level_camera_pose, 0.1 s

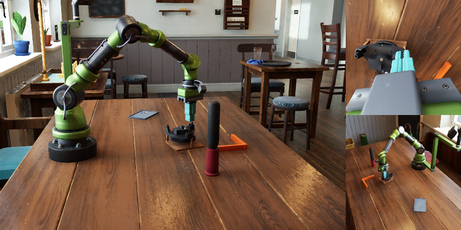R 69 399 1447, 0 100 0, 79 0 62, 5. Camera 489, 0 26 97, 100 0 0
R517600612500600500579500562005

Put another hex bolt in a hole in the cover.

R517598612500600500579500562000
